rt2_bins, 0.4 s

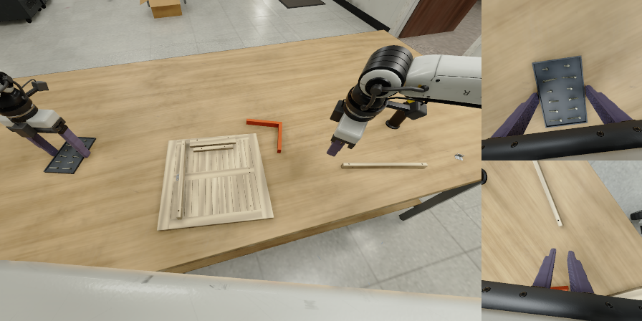R 510 -232 104, 20 -10 -97, -87 44 -23, 25. L 502 600 13, 0 0 -100, 1 -100 0, 101. Base. Head 4 55. Camera 142 5 537, 57 4 -82, 7 -100 0

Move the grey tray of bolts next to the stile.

0 128 128 128 128 128 128 205 128 128 128 128 128 128 63 128 128 128 128 128
